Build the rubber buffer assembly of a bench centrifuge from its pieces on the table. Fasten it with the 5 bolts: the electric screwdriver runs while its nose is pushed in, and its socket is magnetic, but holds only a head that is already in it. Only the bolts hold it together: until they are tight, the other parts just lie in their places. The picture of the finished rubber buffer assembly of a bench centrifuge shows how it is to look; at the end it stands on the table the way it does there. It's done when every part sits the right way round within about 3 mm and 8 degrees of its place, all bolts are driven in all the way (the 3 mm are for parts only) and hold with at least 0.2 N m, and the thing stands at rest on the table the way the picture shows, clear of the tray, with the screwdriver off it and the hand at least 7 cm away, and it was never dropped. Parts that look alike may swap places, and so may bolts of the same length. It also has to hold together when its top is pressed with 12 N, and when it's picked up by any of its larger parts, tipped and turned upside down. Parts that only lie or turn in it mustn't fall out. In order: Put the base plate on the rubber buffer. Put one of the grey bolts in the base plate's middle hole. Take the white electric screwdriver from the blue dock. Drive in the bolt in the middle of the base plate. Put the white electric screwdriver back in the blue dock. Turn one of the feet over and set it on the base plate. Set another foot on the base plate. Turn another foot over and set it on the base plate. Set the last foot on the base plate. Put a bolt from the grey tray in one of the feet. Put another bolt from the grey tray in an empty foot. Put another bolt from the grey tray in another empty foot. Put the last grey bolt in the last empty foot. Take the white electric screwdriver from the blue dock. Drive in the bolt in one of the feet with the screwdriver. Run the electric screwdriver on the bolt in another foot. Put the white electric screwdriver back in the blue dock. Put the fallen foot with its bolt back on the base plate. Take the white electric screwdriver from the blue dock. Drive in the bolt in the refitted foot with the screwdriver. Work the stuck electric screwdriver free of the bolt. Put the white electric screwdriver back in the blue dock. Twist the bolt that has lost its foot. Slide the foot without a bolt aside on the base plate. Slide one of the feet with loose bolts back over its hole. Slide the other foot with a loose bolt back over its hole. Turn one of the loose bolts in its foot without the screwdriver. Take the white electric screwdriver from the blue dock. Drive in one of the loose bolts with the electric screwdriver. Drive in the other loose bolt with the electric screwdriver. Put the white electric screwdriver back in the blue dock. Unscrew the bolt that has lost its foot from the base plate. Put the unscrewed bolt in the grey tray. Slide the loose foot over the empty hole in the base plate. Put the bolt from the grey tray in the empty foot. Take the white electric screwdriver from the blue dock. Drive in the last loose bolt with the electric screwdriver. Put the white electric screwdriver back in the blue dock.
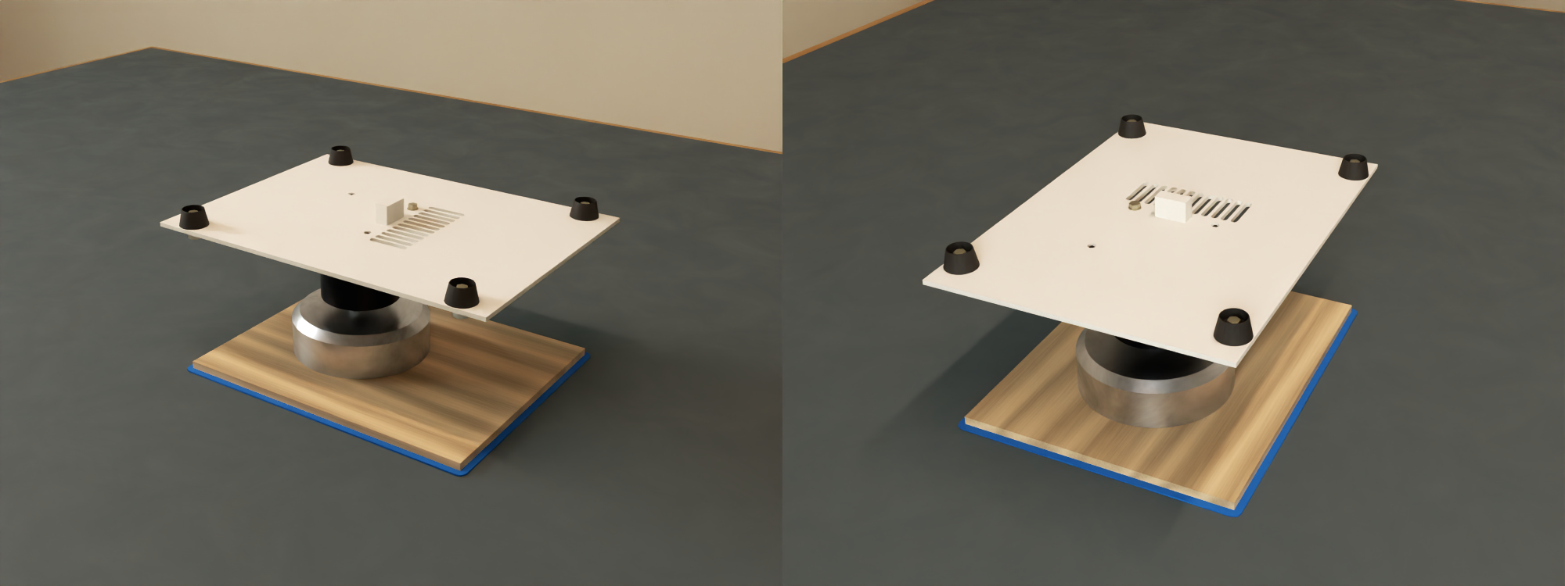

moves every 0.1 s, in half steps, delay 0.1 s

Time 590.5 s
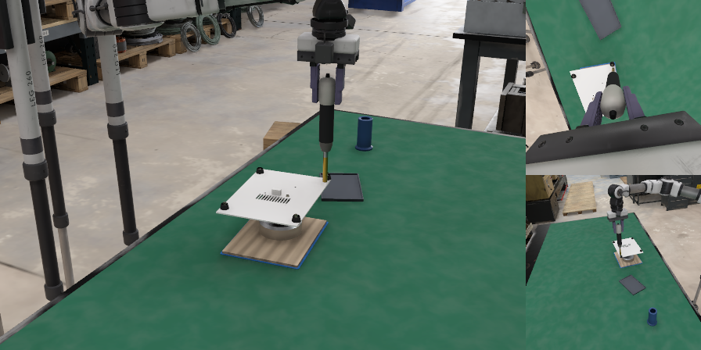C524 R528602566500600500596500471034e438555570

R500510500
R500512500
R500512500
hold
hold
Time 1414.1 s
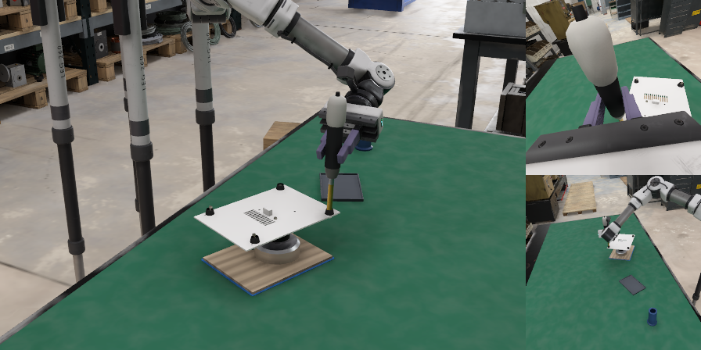C524 R526615526457535417411497545029e476546588

hold
hold
hold
hold
hold
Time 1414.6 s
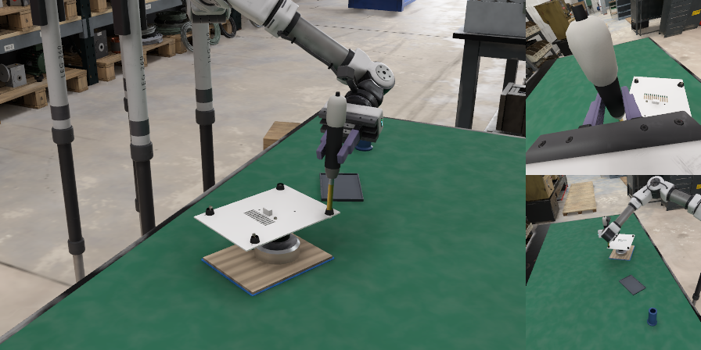C524 R526615526457535417411497545029e476546588

R502490501
hold
hold
hold
hold
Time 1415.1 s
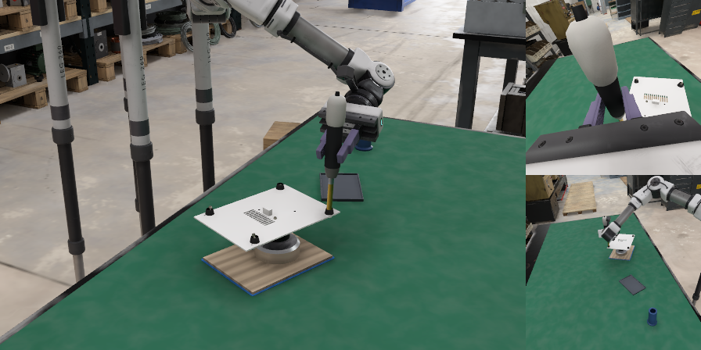C524 R526615526457535417411497545029e476546588

hold
hold
hold
hold
hold
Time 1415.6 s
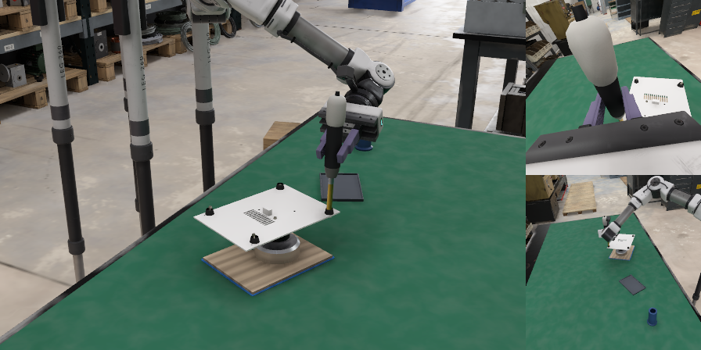C524 R526615526457535417411497545029e476546588

hold
hold
R502492501
R502494501
R502496501
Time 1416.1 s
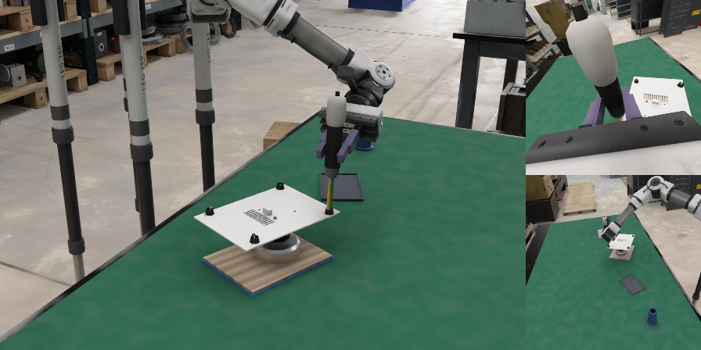C524 R526615526457535417411497545029e476546588

R503498502
hold
R502498501
hold
hold
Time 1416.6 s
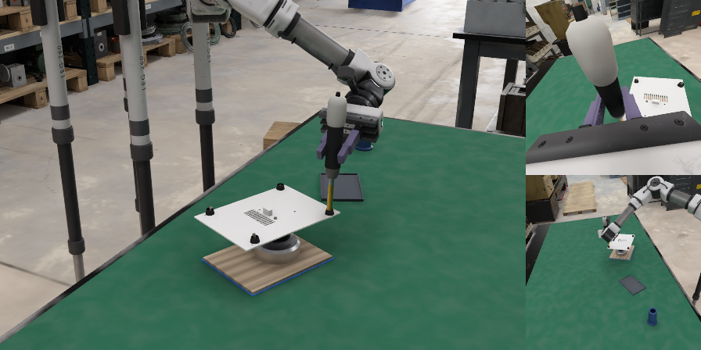C524 R526615526457535417411497545029e477546588

hold
hold
hold
hold
R502498501500500500519
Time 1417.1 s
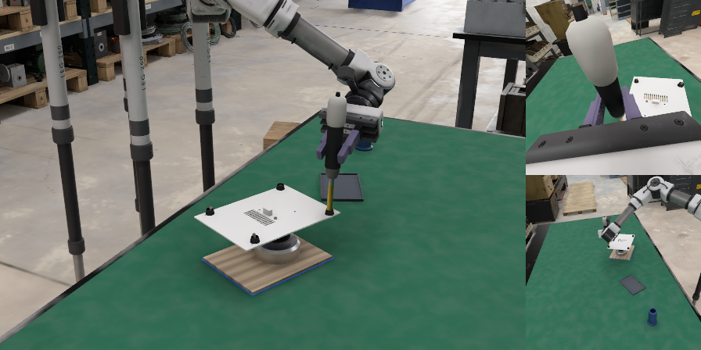C524 R526615526457535417411497545029e477546588

hold
hold
hold
hold
hold
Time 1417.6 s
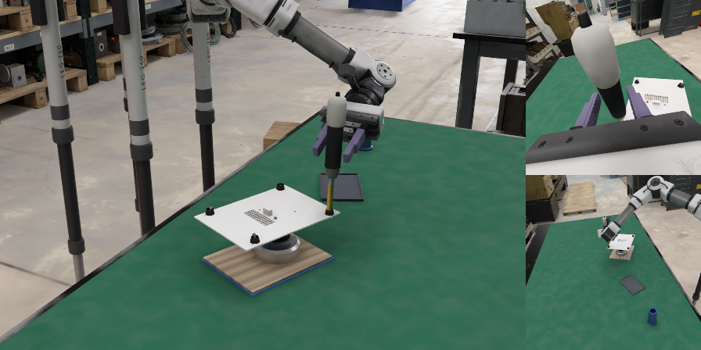C524 R526615526457535417411498545048e477546588

R499504502500500500500
hold
R500500500
hold
hold
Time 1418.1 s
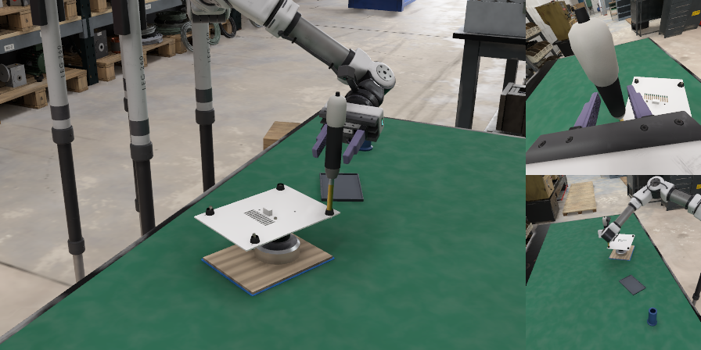C524 R526615526457535417411498545048e477546588

hold
hold
hold
hold
hold
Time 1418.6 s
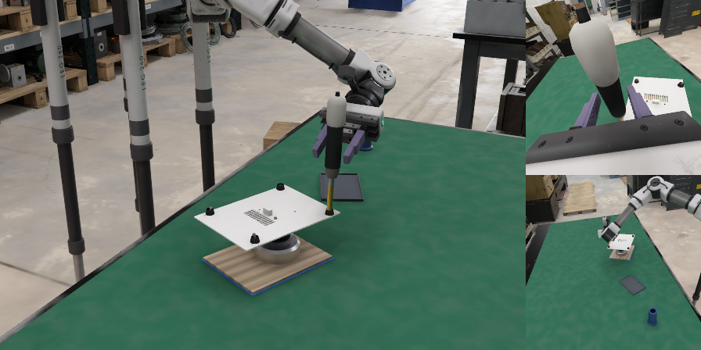C524 R526615526457535417411498545048e477546588

hold
hold
R502500507498500499500
R505498514498500496500
R514498525
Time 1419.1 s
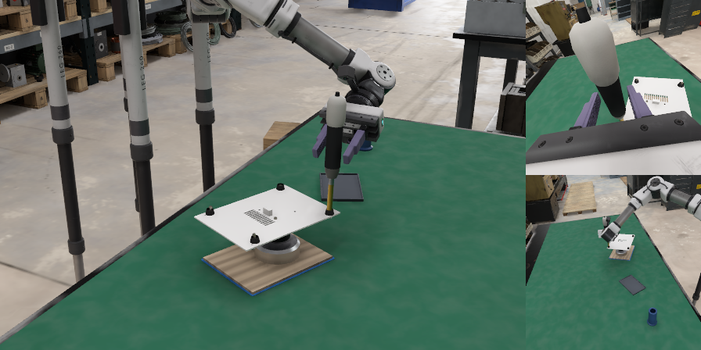C524 R526615527457534417411498545048e477546588

R521496536
R527496548
R526492552
R527492550
R526492542
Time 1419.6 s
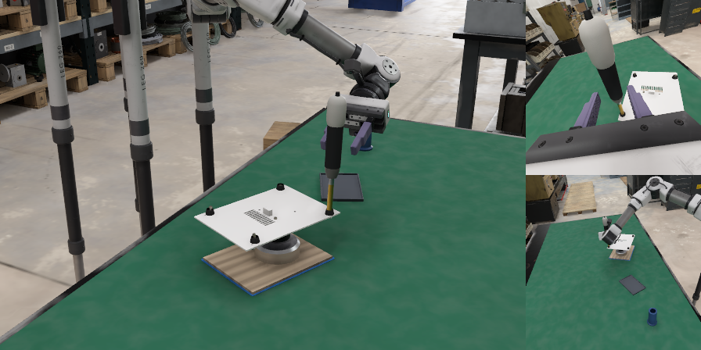C524 R532614538457535416411500545048e481546589

R519496532
R512496521
R504498511
hold
hold
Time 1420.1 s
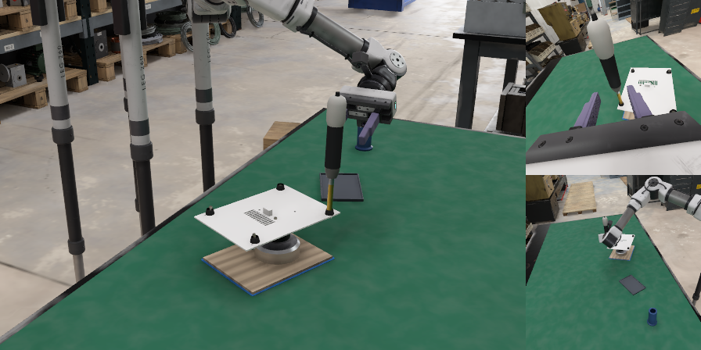C524 R535613544457535417411500545048e483546590

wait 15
R500498500
R498488499504496498500
R497476498509492494500
R497458498520486490500
R497444498532480487500e416454504
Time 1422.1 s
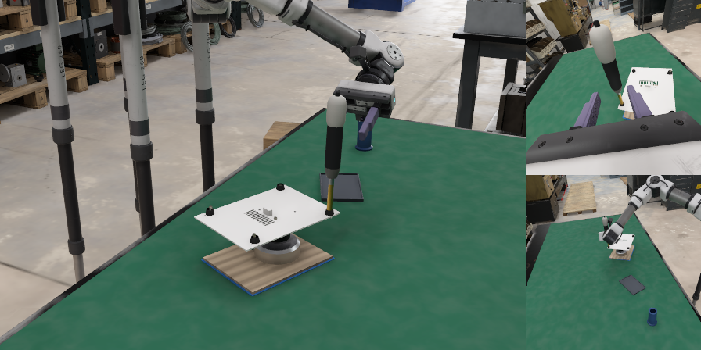C524 R535609543463542417409500541048e478541590

R498430496544472485500e381476498
R496424492553464483506e363510492
R494420488559460485500e375516496
R492422487564458488500
R492424484565458494500
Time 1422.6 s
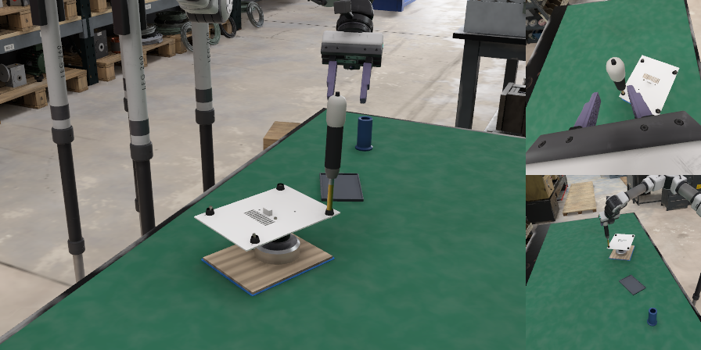C524 R534590541492579439401499512048e450539590

R490428477565458497512
R487442470564460501500
R485462466561462506500
R487486468551466506500
R486502469540472507500
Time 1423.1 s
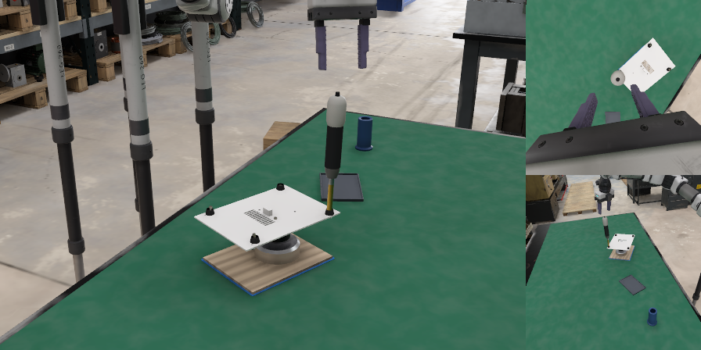C524 R531577534503599487402500478060e455541589

R485516476525482506500
R491518486514490505500
R495514494506496502500
hold
R500502500
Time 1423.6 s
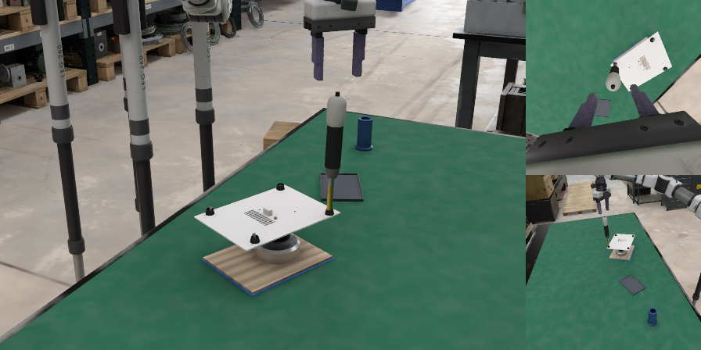C524 R529580531501600500405501469060e462544587

hold
hold
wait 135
R500502500
R500510500500500503500
R503518500499500504500
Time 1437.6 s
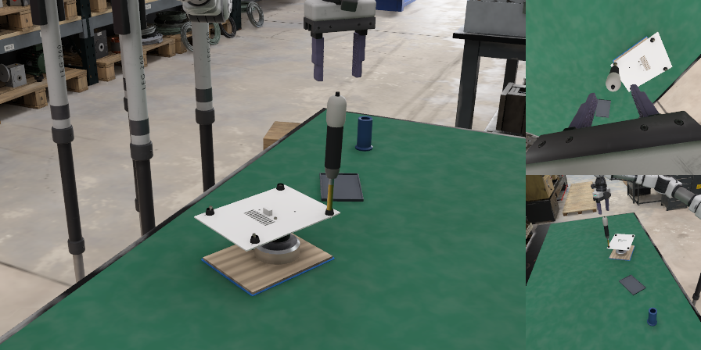C524 R529581531500600500405500469060e461545587

R503524500
R502528501498500503500
R498534499498500503500
R498540499498500503500
R498542499
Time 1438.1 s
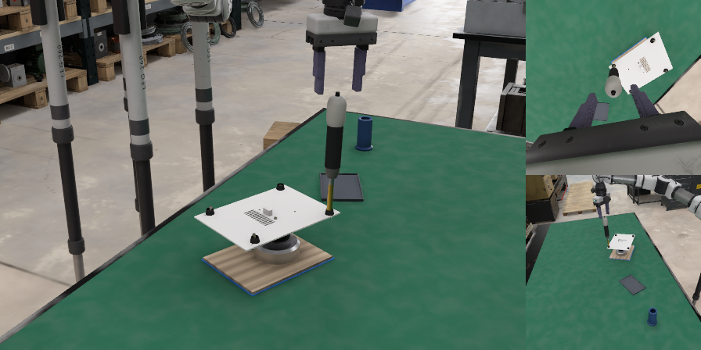C524 R529589531497600498405497469060e461548586

R499542502499500502492
R499538502
R498536499500500500500
R498532499
R500526500
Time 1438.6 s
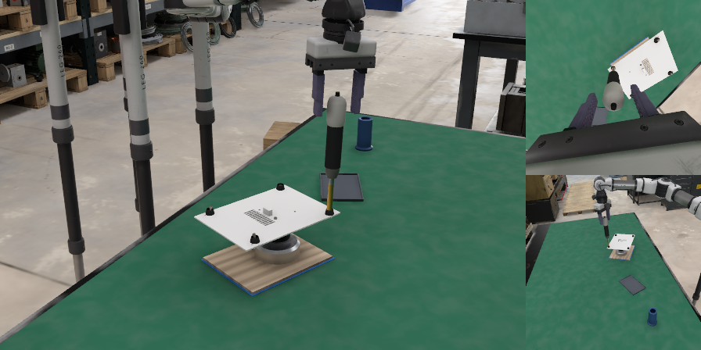C524 R529598531497600498405496469052e459552585

R502518501
R502514501
R500512500
R500508500
R500504500
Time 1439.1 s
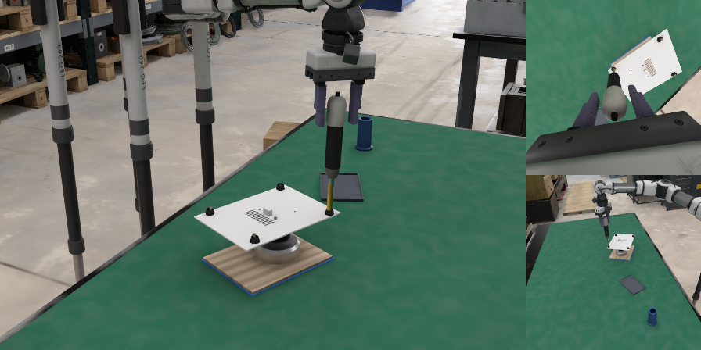C524 R529602531497600498405496469052e458554585

R501502498
hold
hold
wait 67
R497500500
R494500501500500500460
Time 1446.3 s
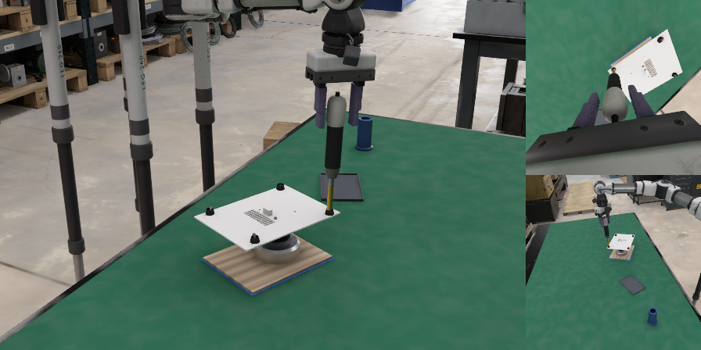C524 R529602531497600498405496469052e459554585

R496500499500500500460
R500500500500500500460
hold
R500500500500500500460
hold
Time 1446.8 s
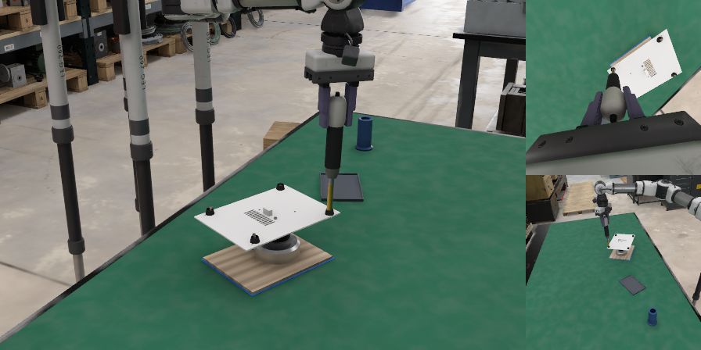C524 R529602531497600498405496469034e458554585

hold
hold
hold
hold
hold
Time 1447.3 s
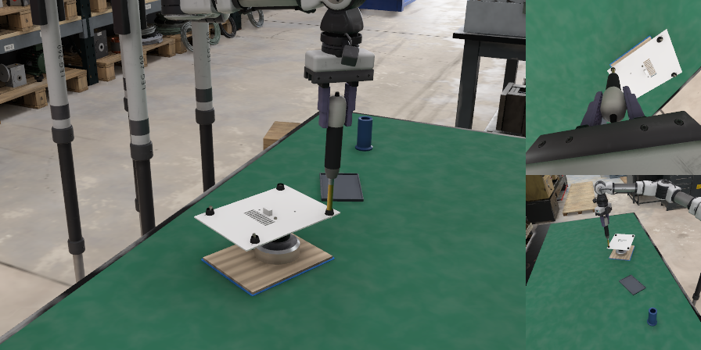C524 R528602531497600498405497469034e458554585

hold
hold
hold
hold
hold
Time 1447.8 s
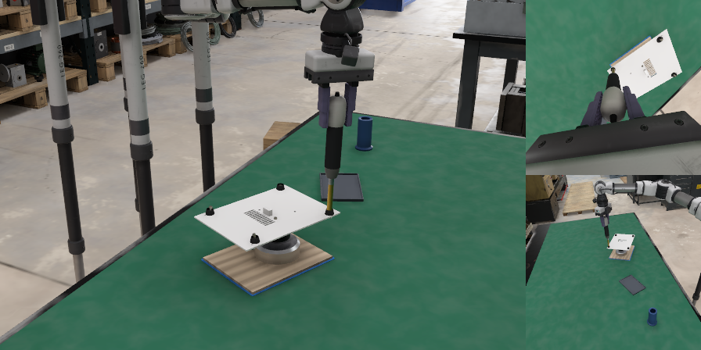C524 R528602531497600498405496469034e458554585

hold
hold
hold
hold
hold
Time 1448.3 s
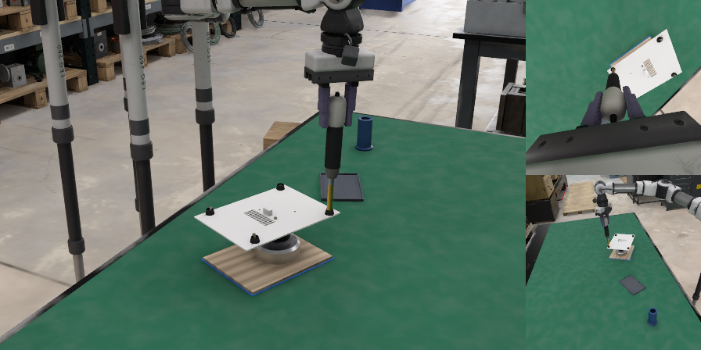C524 R528602531497600498405497469034e458554585

hold
hold
hold
hold
hold
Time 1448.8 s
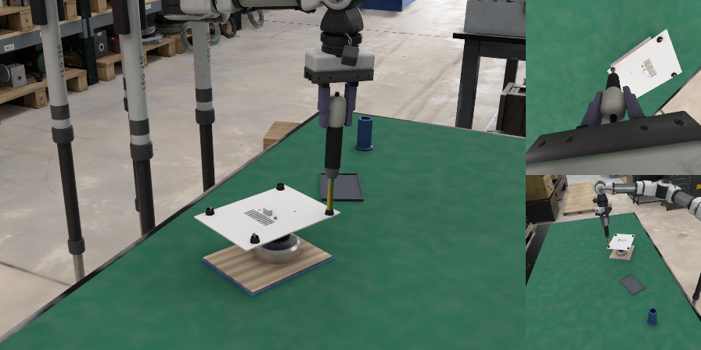C524 R528602531497600498405497469034e458554585

hold
hold
hold
hold
hold
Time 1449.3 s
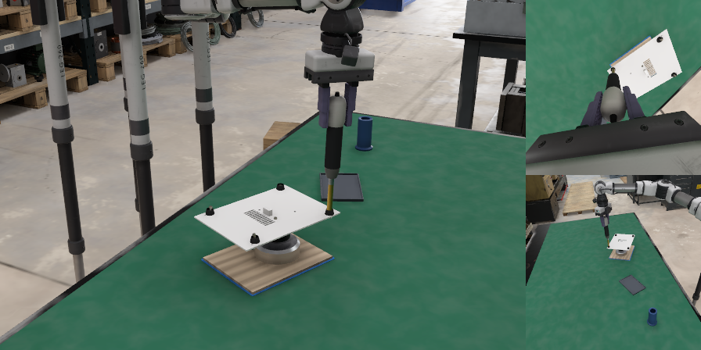C524 R528602531497600498405496469034e458554585

hold
hold
hold
hold
hold
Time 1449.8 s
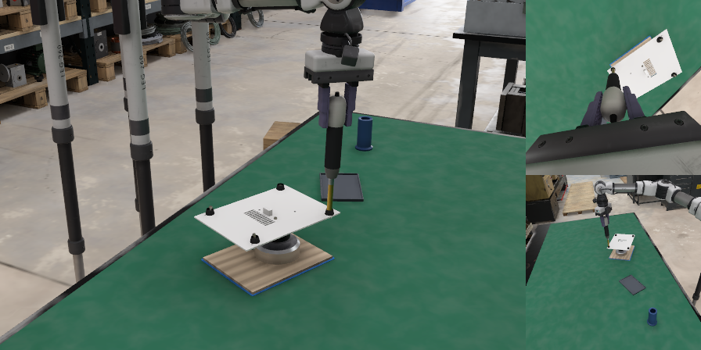C524 R528602531497600498405497469034e458554585

hold
hold
hold
hold
hold
